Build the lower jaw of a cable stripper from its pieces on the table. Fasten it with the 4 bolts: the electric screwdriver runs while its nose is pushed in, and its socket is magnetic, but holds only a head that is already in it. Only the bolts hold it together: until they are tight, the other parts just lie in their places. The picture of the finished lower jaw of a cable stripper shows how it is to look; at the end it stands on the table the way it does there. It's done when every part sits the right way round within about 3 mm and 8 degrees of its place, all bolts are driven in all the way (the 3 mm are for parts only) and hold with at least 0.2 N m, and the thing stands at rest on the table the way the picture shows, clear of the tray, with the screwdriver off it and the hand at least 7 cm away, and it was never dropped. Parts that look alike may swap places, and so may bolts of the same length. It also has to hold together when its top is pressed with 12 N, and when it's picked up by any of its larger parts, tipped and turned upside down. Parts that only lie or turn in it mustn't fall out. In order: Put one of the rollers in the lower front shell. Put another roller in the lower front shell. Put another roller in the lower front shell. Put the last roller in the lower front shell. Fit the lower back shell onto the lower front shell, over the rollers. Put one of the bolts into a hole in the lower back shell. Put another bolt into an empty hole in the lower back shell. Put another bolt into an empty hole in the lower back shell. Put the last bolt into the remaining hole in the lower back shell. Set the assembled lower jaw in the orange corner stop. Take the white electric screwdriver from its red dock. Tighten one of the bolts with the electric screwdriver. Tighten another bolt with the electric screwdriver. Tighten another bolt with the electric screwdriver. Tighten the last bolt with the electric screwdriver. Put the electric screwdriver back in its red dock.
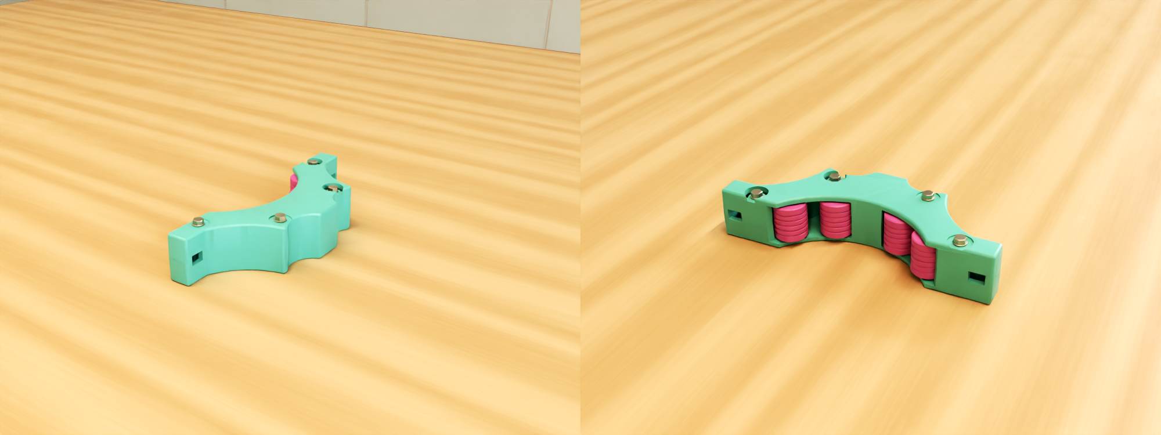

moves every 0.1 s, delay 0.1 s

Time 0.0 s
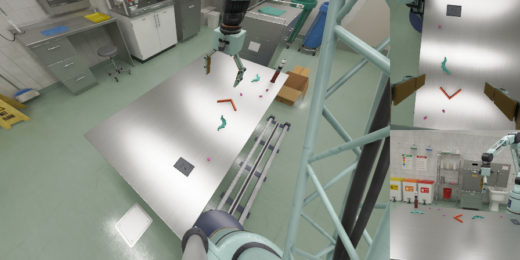C555 R536614418502600500421501561176e542471316 E538556

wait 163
R500501500
R500505500
R500512500e500512500
R500518500e500520499
R500524500e500527498
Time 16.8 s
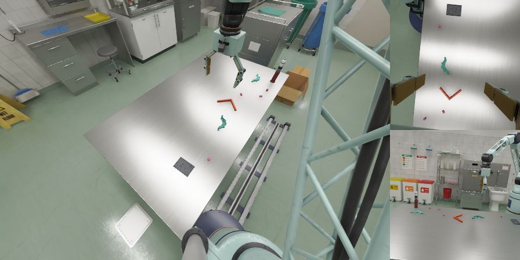C555 R536615418502600500421501561176e542472316 E538556

R500526500e500529498
R500531500e500533498
R500533500e500537497
R500534500e500541496
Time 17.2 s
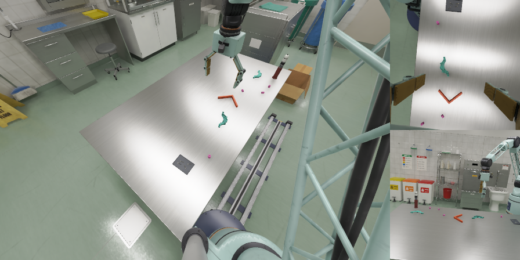C555 R536617418502600500421501561176e542472317 E538556

R500534500e500543494
R500532500e500544491
R500527500e501543489
R500522500e501540487
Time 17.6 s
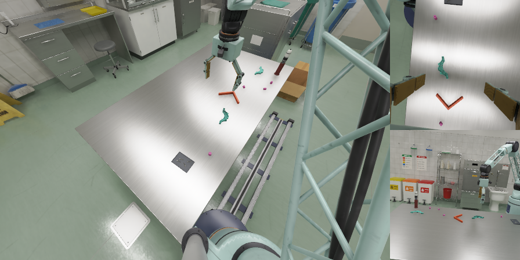C555 R536621418502600500421502561176e542474319 E538556

R500517499e501536487
R500510499e501529487
R500504500e501520489
R500501500e500513492
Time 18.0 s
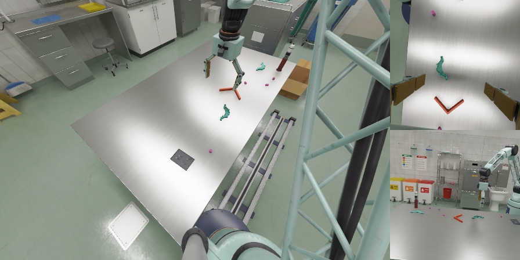C555 R536620418502600500421501561176e542474318 E538556

hold
hold
hold
hold
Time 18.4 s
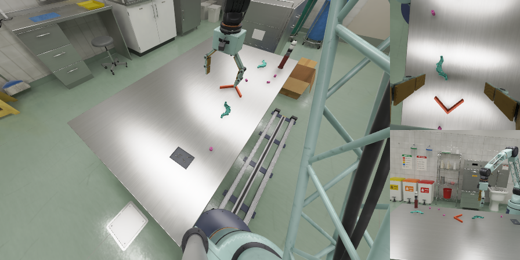C555 R536614418502600500421501561176e542471315 E538556

hold
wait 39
R500500501500500500460
R503501504501499502460
R506502508501498505460
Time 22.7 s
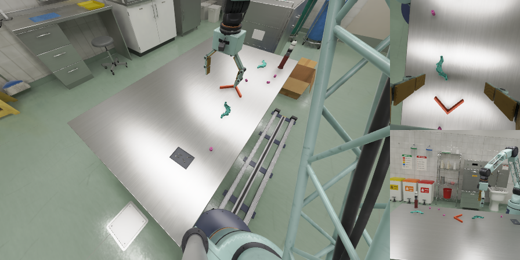C555 R536614418502600500421501561176e542471316 E538556

R510504513502497508460
R512505518504496510460
R515506522506495511460
R517508525508494513460
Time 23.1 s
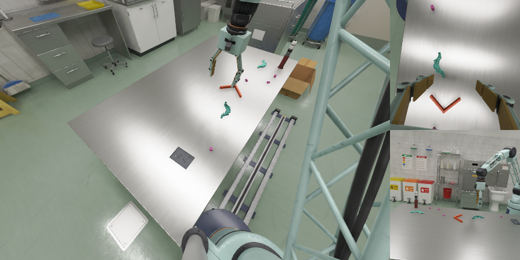C555 R540615424492600503418492557128e548473318 E538556

R519509529510494514460
R522508531512494514460
R522509532514494512460
R523509533516494511466
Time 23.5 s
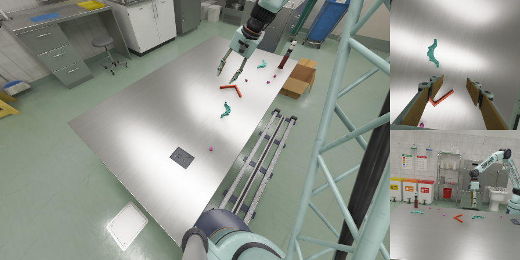C555 R547619435473596513417471547070e560479324 E538556

R523509533518495509500
R525509535519496508500
R524509535519497506500
R525510535520497503500
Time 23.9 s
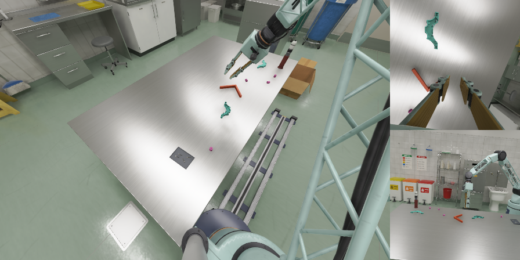C555 R556622448461588528418453533036e572485328 E538556

R525509535520498501500
R527509536520499499500
R527509537520500497500
R526509537520501495500
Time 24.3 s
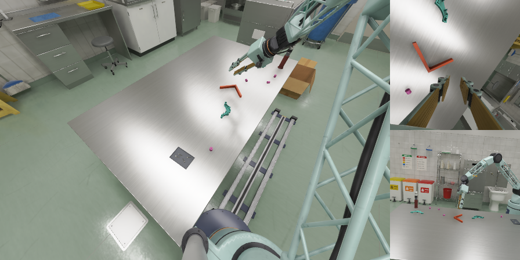C555 R568627465456575549418444512036e581493333 E538556

R525509536519501493500
R525510536518502491500
R525511536518503489500
R525512536516503487500
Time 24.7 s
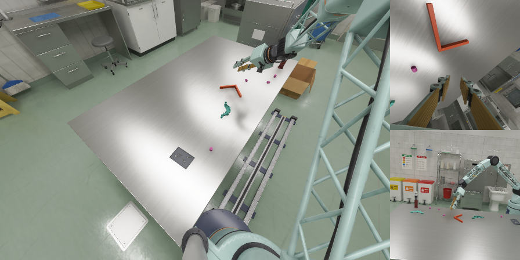C555 R579631481462565566413451498036e586501338 E538556

R525513536515504486500
R524514536514504485500
R524516534512504484500
R524516534511505484500
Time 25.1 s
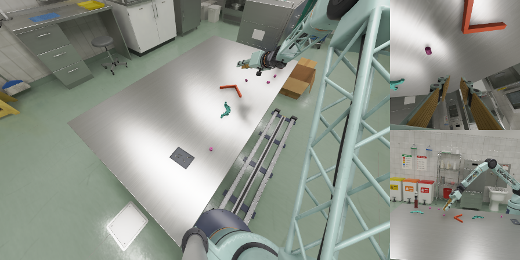C555 R589636496475556579405470491036e587511345 E538556

R522519531509505485500
R519521528507505485500
R513522520504504487500
R507522512502503490500
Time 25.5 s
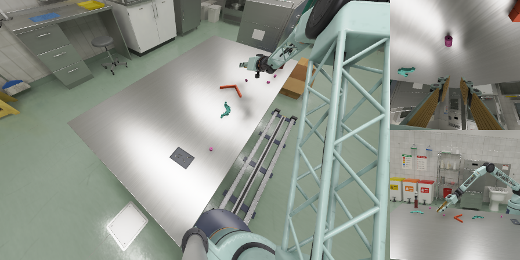C555 R599644509489551585401492492036e586523352 E538556

R504518506501503493500
R501515502
R500507500
hold
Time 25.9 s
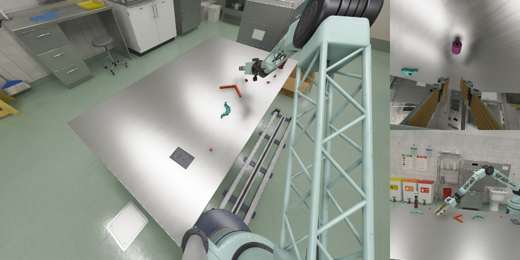C555 R601652512496551586400501494036e584529355 E538556

hold
hold
hold
hold
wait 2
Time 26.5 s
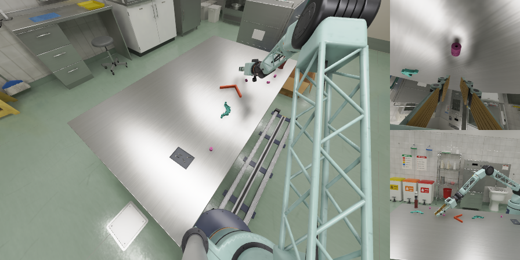C555 R601653512497551586400502495036e584530356 E538556

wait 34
R500496498
R501490496
R502486488
R503488478
R505492466
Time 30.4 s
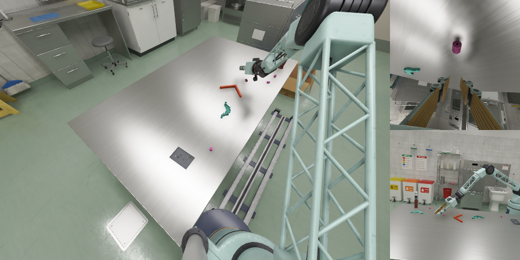C555 R601650511497550586400502495036e584526354 E538556

R506498458
R506504456
R506511458
R505519468499499500500
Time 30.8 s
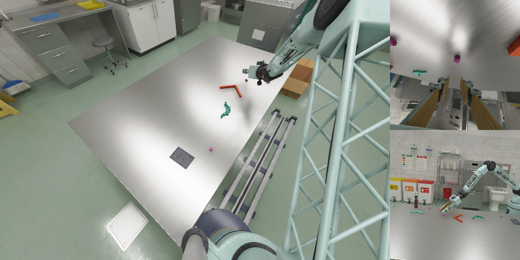C555 R604648493497550587400502496036e586515347 E538556

R502523482
R499525494
R499519498
R500511499
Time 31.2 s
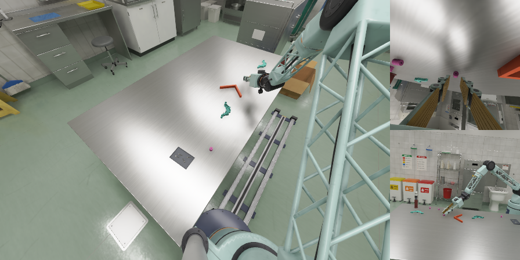C555 R605657484497550587400502495036e589517347 E538556

hold
R500501500
R500501500499500500464
hold
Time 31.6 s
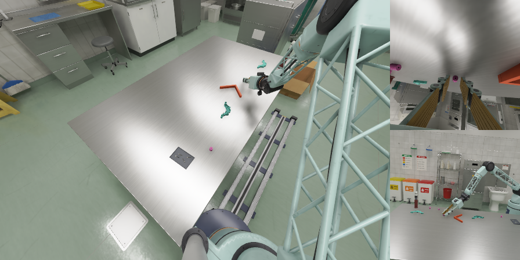C555 R605659483496550586400502495036e590518348 E538556

hold
hold
hold
hold
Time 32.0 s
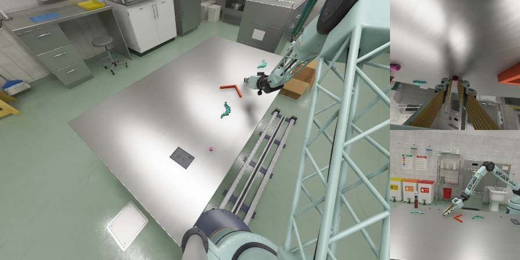C555 R605659483496550586400501494017e590518348 E538556

hold
R500501500
hold
hold
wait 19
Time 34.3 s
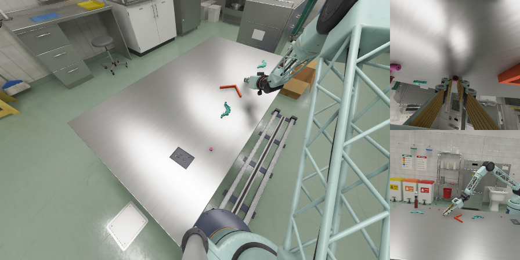C555 R605659483496551586400502495016e590518348 E538556

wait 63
R500499500
R500493500501499500500
R499484500502498502500
R497477498502497505500
R493475495502494509500
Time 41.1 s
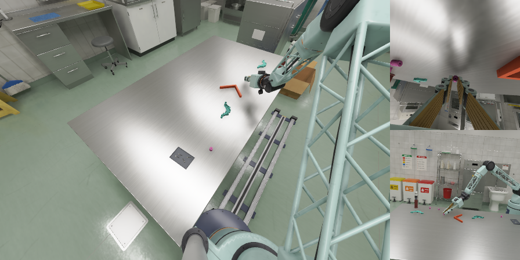C555 R604655483494549587400500493016e590516347 E538556

R487474488501491512500
R480476482500489514500
R474481477497487515500
R472488475495486515500
